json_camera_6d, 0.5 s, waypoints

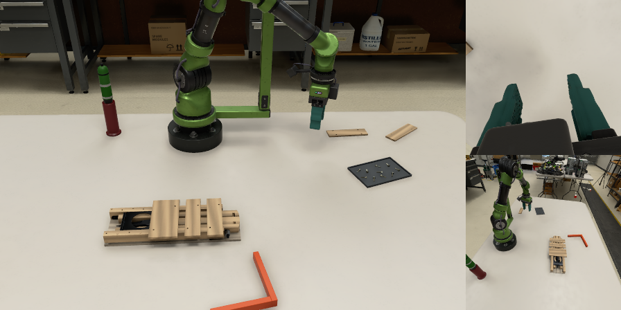R 242 -101 1245, 0 83 56, -32 53 -79, 51. Camera 723, 0 -83 -56
{"arm": {"position": [0.242, -0.101, 1.245], "rotation": [0.947, 0.181, -0.266, -0.322, 0.526, -0.787], "gripper": 0.051}}

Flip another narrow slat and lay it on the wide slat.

{"arm": {"position": [0.340, -0.138, 1.357], "rotation": [0.996, -0.050, 0.075, 0.090, 0.555, -0.827], "gripper": 0.051}}
